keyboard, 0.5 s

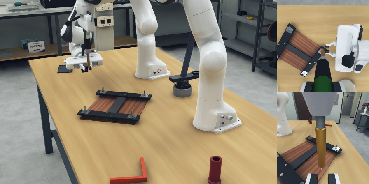R -278 625 1823, 37 21 -91, -93 0 -38, 16. L -267 440 1801, -2 100 -1, -38 0 93, 30. Camera 789, 0 39 92, 100 1 0

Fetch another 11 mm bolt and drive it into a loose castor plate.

R> a44 f8 w89 i9 e4 j12 L> d59 f13 s10 x29
